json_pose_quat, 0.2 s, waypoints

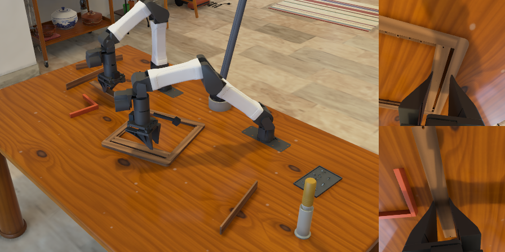R 303 -410 48, 0 1 -100, -100 2 0, 31. L 442 78 52, 0 -3 -100, 94 35 -1, 39. Camera 1321 1198 1026, -58 -61 -54, -72 69 -2
{"right": {"position": [0.303, -0.410, 0.048], "rotation": [0.003, -0.699, 0.715, 0.001], "gripper": 0.031}, "left": {"position": [0.442, 0.078, 0.052], "rotation": [0.008, 0.571, 0.821, -0.012], "gripper": 0.039}}

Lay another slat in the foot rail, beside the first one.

{"right": {"position": [0.320, -0.379, 0.058], "rotation": [0.004, -0.712, 0.702, 0.001], "gripper": 0.021}, "left": {"position": [0.450, 0.115, 0.059], "rotation": [0.015, 0.558, 0.829, -0.040]}}
